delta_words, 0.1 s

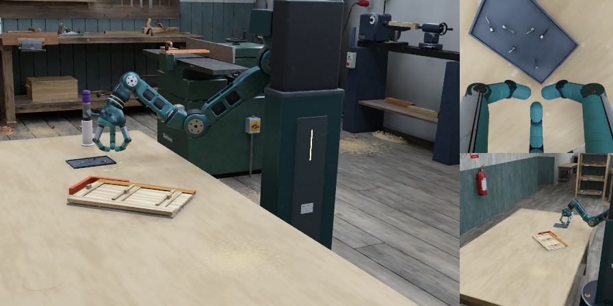R -384 545 2035, 0 100 0, 78 0 63, 19, tips 0 -18 137, 15 9 137, -15 9 136. Base. Camera 593, 1 26 97, 100 -3 0

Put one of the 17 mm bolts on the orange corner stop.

R left 10 down 11 away 4 ccw 1 open 1t500500500i500500500m500500501 B500500500
